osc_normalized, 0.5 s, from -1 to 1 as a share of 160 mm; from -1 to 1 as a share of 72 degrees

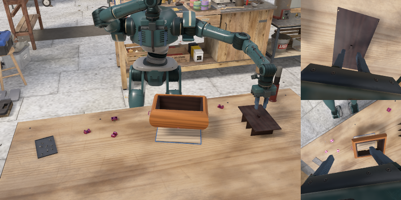R 416 21 457, 0 0 -100, 0 100 0, 110. L 486 575 139, 0 0 -100, -20 98 0, 34. Base. Camera 1817 116 994, -85 -7 -53, -7 100 -3

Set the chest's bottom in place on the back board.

[0.000, 0.000, 0.000, 0.000, 0.000, 0.000, -1.00, 0.001, 0.004, -0.044, 0.000, 0.000, 0.000, 0.46, 0.000, 0.000, 0.000]
